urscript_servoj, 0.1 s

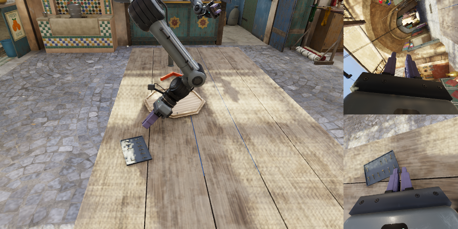R joints 49 59 -103 77 -83 -14 101, 168 -545 54, -63 -32 -71, -30 94 -16, 10. L joints 74 70 -121 111 40 46 128, 426 166 410, 20 -96 21, 61 -4 -79, 27. Torso joints 534. Base. Camera 389 -1292 595, -13 83 -54, 99 16 1
servoj([0.8617, 1.0361, -1.8036, 1.3376, -1.4568, -0.2522, 1.7700]) # right
rq_move(228) # right
servoj([1.2944, 1.2264, -2.1190, 1.9326, 0.6966, 0.7950, 2.2256]) # left
rq_move(183) # left
set_torso([0.534])
set_base([0.000, 0.000, 0.0000])

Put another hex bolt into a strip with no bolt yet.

servoj([0.8756, 0.9513, -1.9084, 1.2078, -1.4612, -0.2150, 1.6216]) # right
servoj([1.2912, 1.2234, -2.1189, 1.9289, 0.7000, 0.7956, 2.2260]) # left
set_torso([0.536])
set_base([0.000, 0.000, -0.0002])
